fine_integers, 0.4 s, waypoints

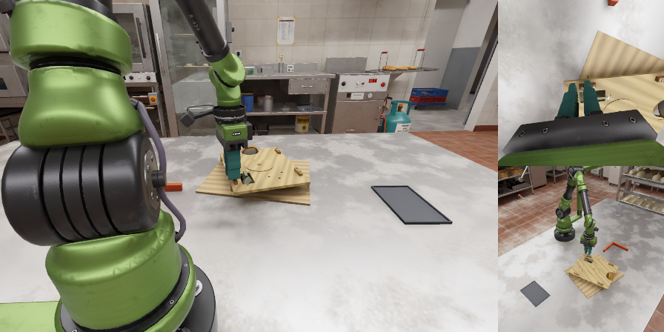R 316 -97 69, 0 0 -100, 96 29 0, 15. Camera -174 -122 314, 90 -2 -43, -3 -100 -1
31550,-9669,6910,18770,25179,-77,1505

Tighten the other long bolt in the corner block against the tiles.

31273,-9907,6970,10233,29760,-13,1204
